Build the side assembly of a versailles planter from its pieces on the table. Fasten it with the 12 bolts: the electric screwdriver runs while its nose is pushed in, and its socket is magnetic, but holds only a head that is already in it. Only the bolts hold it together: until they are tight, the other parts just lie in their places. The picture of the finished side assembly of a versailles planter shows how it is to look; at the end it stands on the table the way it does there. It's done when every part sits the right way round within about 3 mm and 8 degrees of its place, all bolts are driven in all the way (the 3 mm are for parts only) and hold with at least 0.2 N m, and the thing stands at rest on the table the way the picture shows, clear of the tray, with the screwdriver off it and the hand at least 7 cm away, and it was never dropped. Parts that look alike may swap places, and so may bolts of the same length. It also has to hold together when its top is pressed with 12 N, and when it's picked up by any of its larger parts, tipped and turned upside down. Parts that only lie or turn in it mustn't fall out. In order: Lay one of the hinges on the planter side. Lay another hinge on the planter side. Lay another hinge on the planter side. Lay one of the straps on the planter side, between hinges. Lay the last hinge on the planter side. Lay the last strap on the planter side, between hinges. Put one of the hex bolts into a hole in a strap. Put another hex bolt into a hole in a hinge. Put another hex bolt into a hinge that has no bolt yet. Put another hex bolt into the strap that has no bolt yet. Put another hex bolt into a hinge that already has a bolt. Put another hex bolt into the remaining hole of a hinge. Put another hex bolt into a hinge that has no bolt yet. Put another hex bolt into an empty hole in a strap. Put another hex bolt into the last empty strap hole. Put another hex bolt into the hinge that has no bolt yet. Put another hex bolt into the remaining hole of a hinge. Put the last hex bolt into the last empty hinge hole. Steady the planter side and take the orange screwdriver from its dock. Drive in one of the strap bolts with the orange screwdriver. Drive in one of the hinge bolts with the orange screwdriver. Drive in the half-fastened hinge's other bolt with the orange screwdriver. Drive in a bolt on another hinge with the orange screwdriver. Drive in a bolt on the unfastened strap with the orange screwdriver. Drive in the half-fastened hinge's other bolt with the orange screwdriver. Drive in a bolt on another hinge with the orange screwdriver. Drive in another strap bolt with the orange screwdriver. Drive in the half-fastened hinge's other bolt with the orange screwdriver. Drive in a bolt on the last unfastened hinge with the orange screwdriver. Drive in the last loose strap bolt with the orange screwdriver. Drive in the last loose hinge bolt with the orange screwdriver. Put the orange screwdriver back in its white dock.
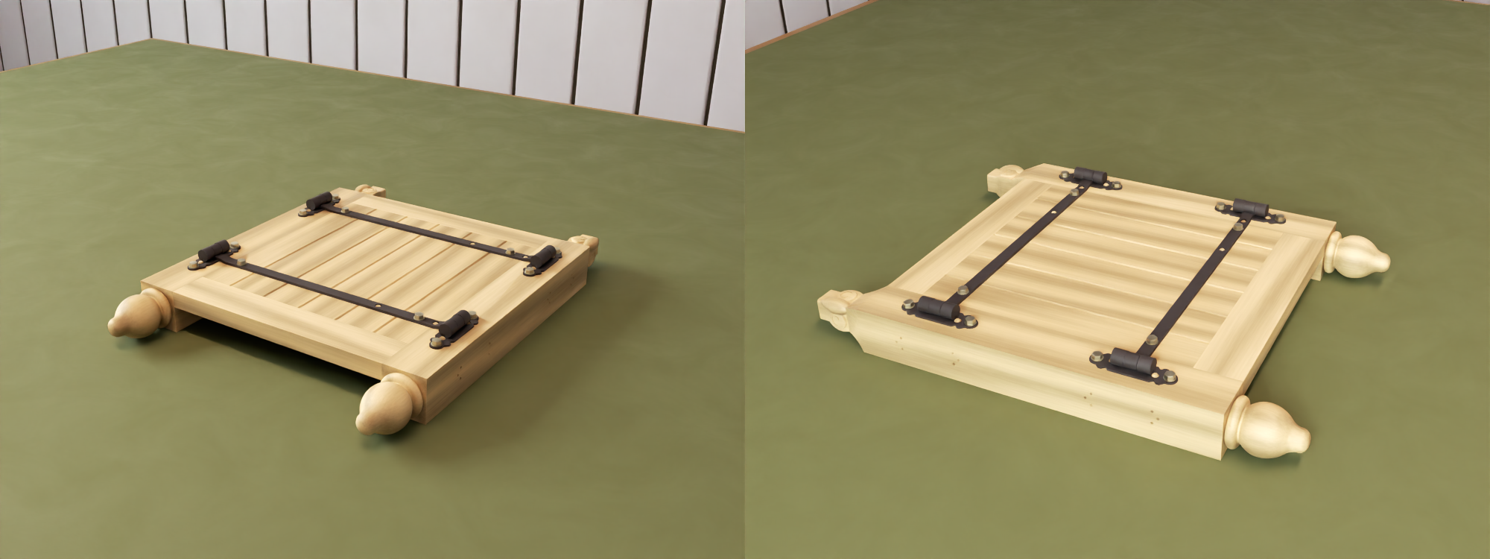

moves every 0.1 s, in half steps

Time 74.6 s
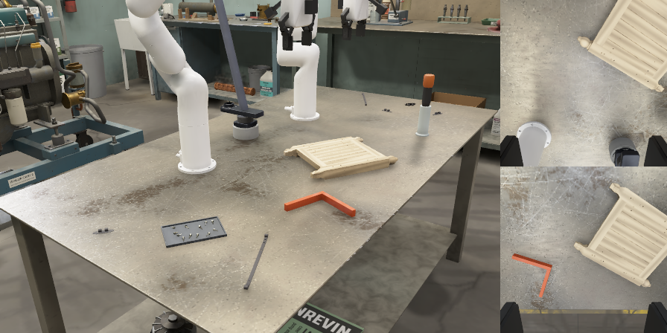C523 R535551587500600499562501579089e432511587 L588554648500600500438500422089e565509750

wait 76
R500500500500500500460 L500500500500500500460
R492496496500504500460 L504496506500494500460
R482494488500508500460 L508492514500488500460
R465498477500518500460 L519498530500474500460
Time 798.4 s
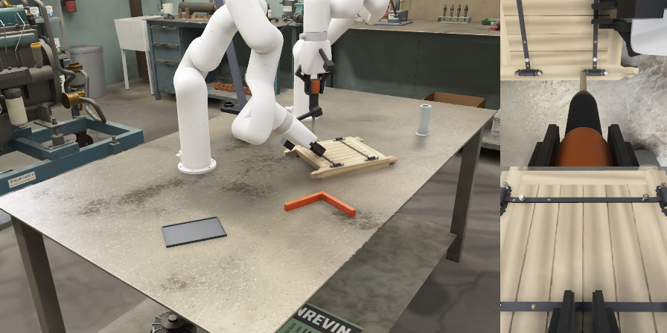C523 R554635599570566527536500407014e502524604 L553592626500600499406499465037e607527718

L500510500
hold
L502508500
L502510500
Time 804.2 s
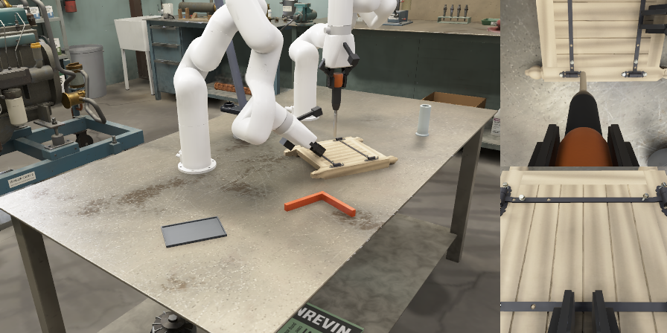C523 R554635599570566527536500407014e502524604 L572588631499600498406499465037e613533730

L500498500
hold
hold
hold
hold
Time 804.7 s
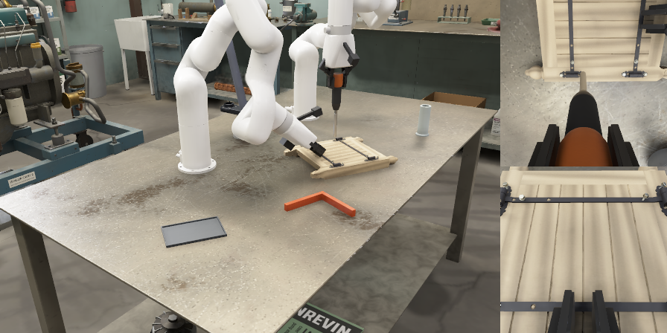C523 R554635599570566527536500407014e502524604 L572588631500600498406499465037e613533730

hold
hold
hold
hold
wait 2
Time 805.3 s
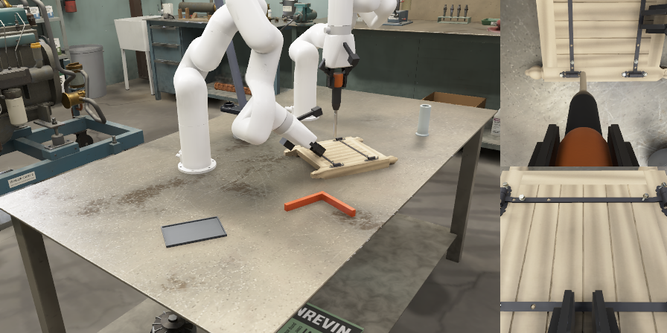C523 R554635599570566527536500407014e502524604 L572588631500600498406499465037e613533730

hold
hold
hold
hold
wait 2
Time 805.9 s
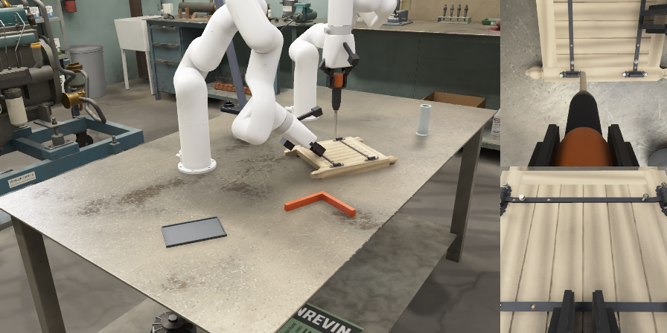C523 R554635599570566527536500407014e502524604 L572588631500600498406499465037e613533730

hold
hold
hold
hold
hold
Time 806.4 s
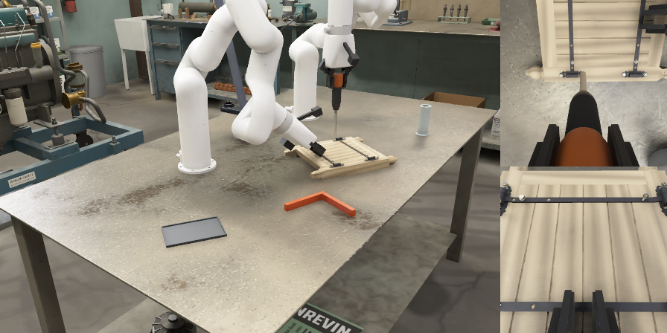C523 R554635599570566527536500407014e502524604 L572588631500600498406499465037e613533730

hold
hold
hold
hold
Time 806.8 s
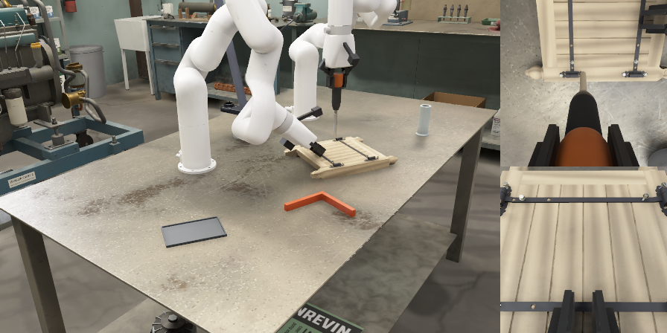C523 R554635599570566527536500407014e502524604 L572588631500600498406499465037e613533730

hold
hold
hold
hold
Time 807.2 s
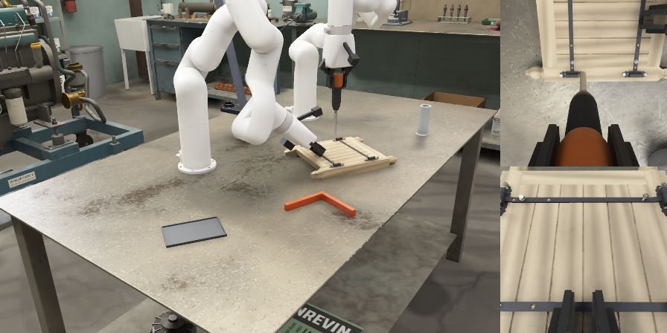C523 R554635599570566527536500407014e502524604 L572588631500600498406499465037e613533730

hold
L500500500
L498502504
L496506510
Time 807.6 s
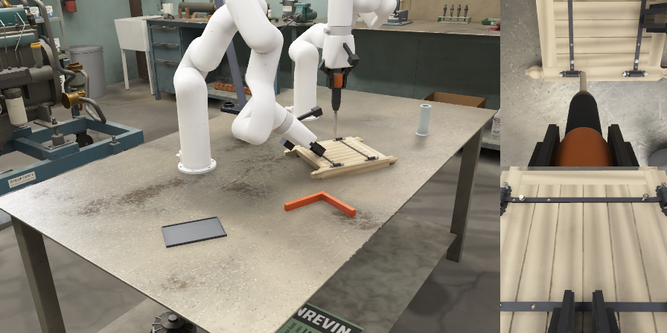C523 R554635599570566527536500407014e502524604 L572589632500600499406499465037e613533730

L496508508
L498508504
L500508502
L500506502
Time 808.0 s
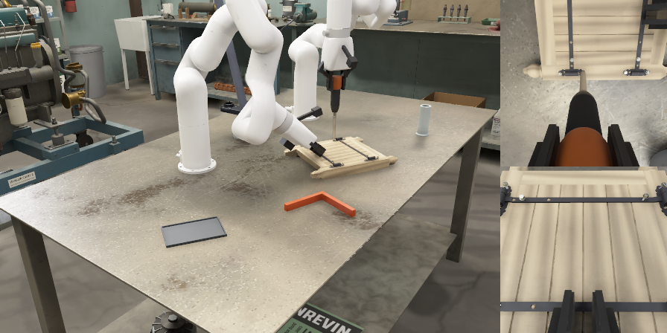C523 R554635599570566527536500407014e502524604 L572591633500600498406499465037e614533731

L500504500
L498504500
L498506500
hold
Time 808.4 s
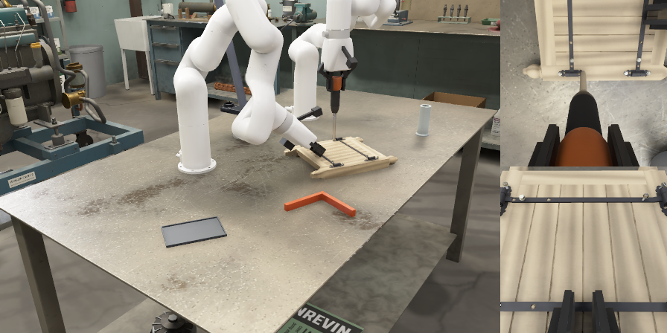C523 R554635599570566527536500407014e502524604 L572591633500600498406499465037e614533731

L500508502
L500508502
hold
L500508500
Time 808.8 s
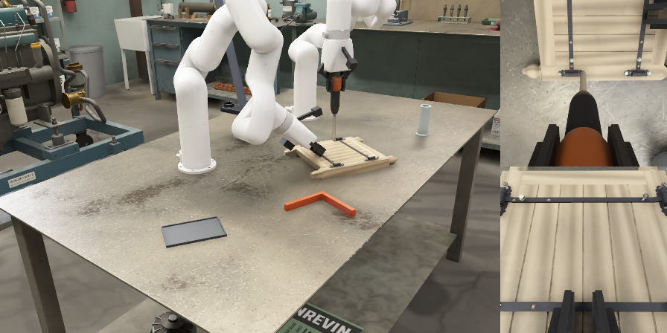C523 R554635599570566527536500407014e502524604 L572592633500600499406499465037e614533731

L500508500
L500508500
L500510502
L500510502
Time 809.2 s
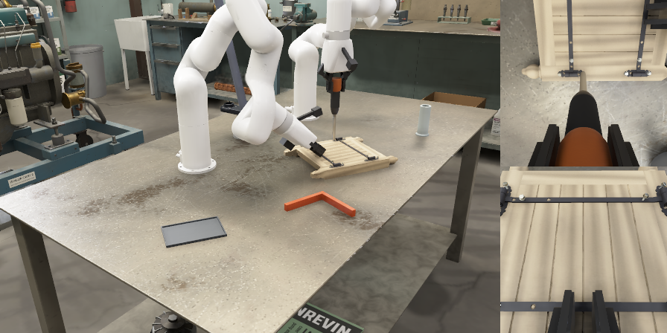C523 R554635599570566527536500407014e502524604 L572593633500600499406499465037e614533731

L500510502
hold
L500510502
hold
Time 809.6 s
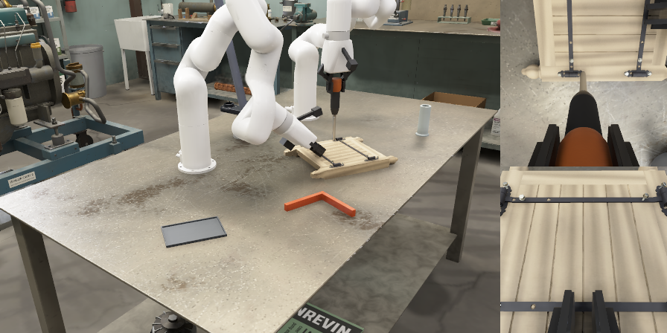C523 R554635599570566527536500407014e502524604 L572593633500600499406499465037e614533731

hold
L500510500
hold
hold
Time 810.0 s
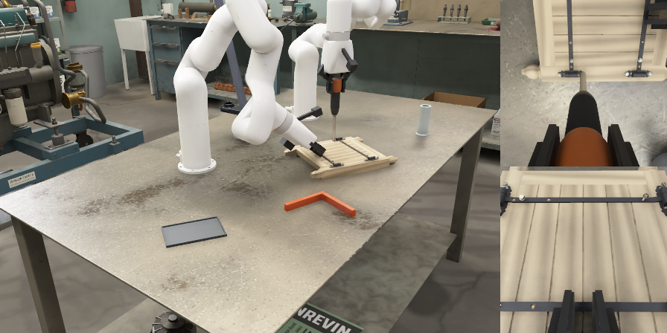C523 R554635599570566527536500407014e502524604 L572593633500600499406499465037e614533731

hold
hold
hold
hold
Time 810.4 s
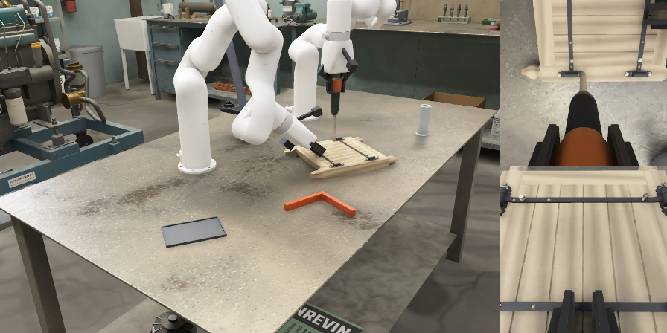C523 R554635599570566527536500407014e502524604 L572593633500600499406499465037e614533731

hold
hold
L500510502
hold
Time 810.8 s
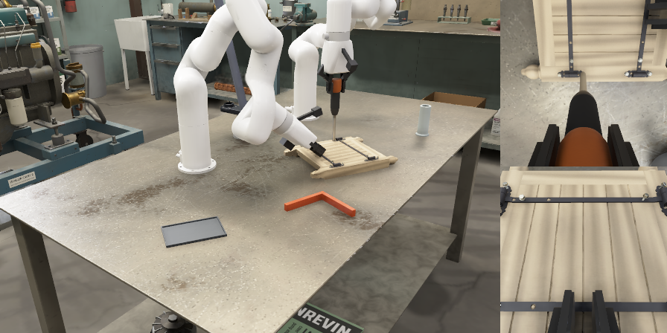C523 R554635599570566527536500407014e502524604 L572593633500600499406499465037e614533731

L502512502
L500514500
L500514500
hold
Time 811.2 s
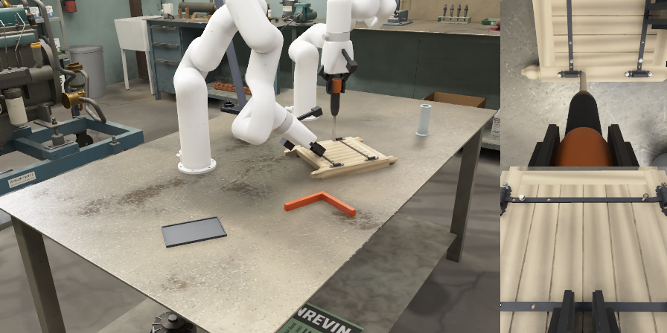C523 R554635599570566527536500407014e502524604 L572594633500600499406500465037e614533731

hold
L502514502
hold
hold
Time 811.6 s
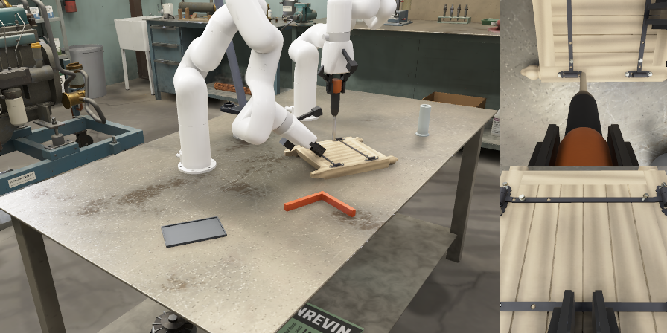C523 R554635599570566527536500407014e502524604 L572594633500600499406499465037e614533731

L500514502
hold
L500516502
hold
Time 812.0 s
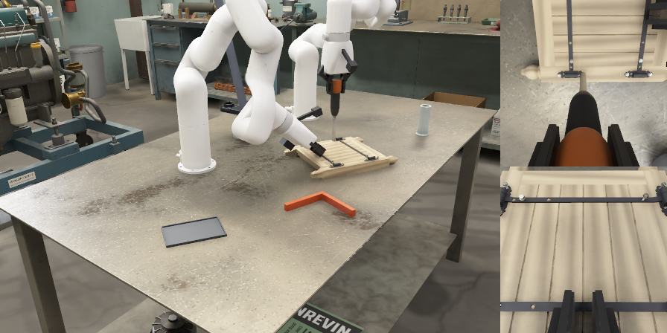C523 R554635599570566527536500407014e502524604 L572594633500600499406499465037e614533731

hold
hold
hold
hold
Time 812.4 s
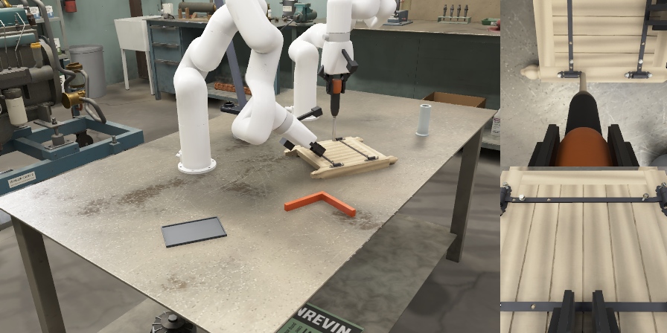C523 R554635599570566527536500407014e502524604 L572594633500600499407499464037e614533731

hold
hold
hold
hold
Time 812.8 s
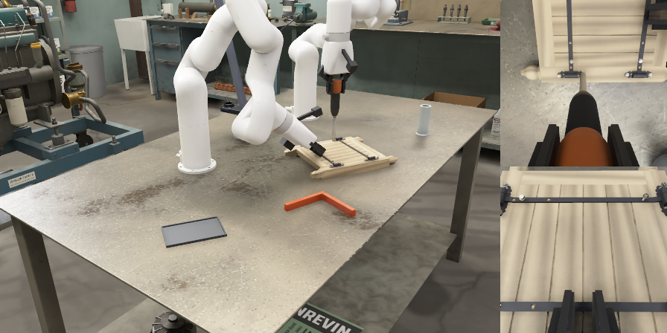C523 R554635599570566527536500407014e502524604 L572594633500600499406499465037e614533731

hold
hold
hold
hold
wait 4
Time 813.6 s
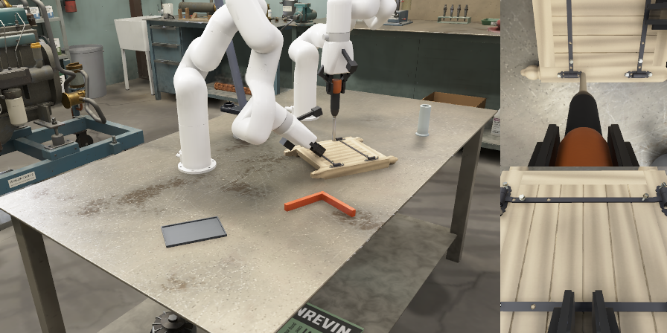C523 R554635599570566527536500407014e502524604 L572594633500600499406499465037e614533731

hold
hold
hold
hold
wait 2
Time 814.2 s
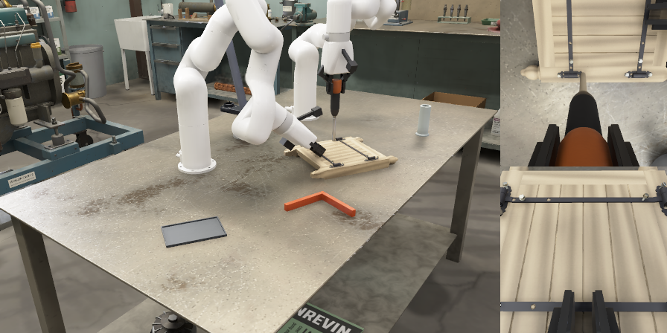C523 R554635599570566527536500407014e502524604 L572594633500600499406499465037e614533731

hold
hold
hold
hold
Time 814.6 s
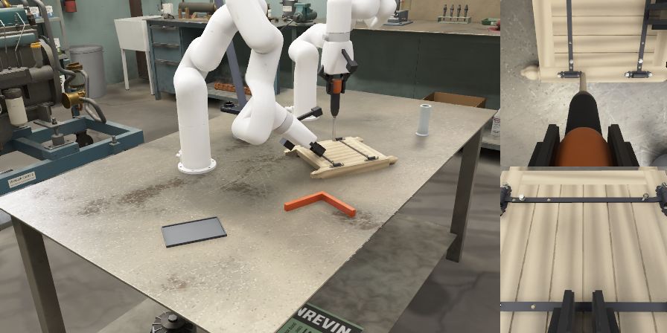C523 R554635599570566527536500407014e502524604 L572594633500600499406499465037e614533731

hold
hold
hold
hold
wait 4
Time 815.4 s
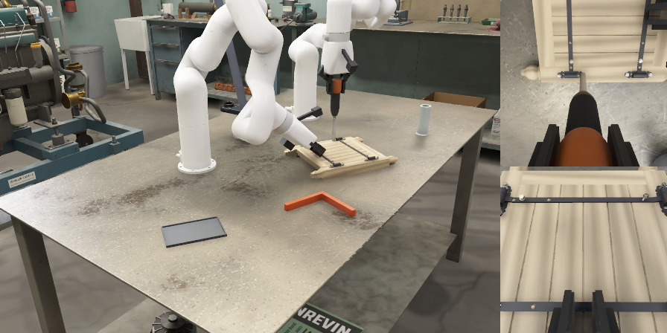C523 R554635599570566527536500407014e502524604 L572594633500600499406499465037e614533731

hold
hold
hold
hold
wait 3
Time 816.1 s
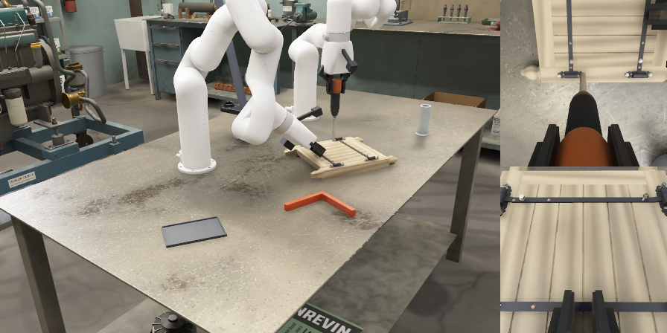C523 R554635599570566527536500407014e502524604 L572594633500600499406499465037e614533731

hold
hold
hold
hold
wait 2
